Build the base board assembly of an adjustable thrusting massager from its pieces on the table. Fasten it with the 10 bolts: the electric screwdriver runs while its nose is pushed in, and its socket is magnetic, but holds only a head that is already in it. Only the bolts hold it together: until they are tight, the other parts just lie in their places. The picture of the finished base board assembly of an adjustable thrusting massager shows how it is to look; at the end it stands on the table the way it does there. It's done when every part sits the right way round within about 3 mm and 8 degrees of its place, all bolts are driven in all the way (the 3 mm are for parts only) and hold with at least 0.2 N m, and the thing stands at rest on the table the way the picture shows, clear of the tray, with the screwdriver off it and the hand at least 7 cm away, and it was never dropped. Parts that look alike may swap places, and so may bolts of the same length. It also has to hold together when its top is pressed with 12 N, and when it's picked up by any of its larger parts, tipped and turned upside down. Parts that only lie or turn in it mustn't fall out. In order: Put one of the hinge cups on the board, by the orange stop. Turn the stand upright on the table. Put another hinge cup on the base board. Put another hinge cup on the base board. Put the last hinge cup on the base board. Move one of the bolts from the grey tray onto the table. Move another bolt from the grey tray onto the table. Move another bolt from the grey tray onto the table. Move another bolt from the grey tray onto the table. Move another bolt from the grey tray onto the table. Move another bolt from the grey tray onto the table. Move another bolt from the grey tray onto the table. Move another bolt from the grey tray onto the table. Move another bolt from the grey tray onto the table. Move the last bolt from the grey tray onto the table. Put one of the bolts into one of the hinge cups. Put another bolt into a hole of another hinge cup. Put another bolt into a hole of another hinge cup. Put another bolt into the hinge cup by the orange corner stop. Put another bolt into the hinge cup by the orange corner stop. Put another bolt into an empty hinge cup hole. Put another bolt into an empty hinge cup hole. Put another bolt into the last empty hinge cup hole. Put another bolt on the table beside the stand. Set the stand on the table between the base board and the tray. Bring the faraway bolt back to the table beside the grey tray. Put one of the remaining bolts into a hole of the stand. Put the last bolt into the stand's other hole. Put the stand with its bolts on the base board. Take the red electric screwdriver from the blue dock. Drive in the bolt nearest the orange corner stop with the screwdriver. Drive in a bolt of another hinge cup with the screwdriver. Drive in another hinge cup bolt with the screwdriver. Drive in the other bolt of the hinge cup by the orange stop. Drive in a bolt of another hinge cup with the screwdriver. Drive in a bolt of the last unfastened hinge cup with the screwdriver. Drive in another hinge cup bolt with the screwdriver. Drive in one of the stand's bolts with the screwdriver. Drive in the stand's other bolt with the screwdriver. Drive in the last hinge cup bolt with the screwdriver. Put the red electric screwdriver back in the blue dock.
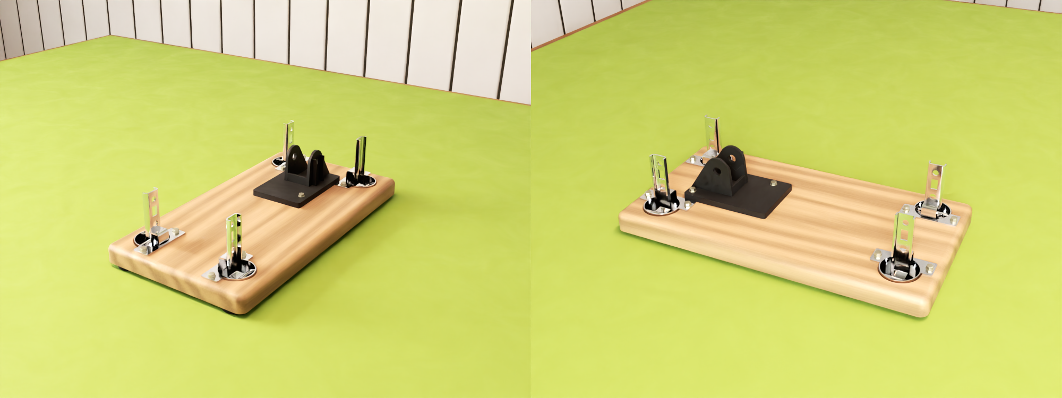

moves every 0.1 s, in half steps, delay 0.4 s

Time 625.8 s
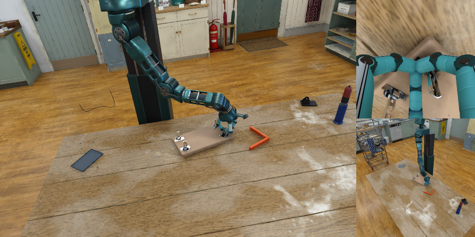C534 R553707516500600500419500442000t500492636i507504636m492504636e479638533

Rt500499500i501500500m499500500
Rt500498500i502501500m498501500
Rt500497500m497501500
Rt500497500m498501500
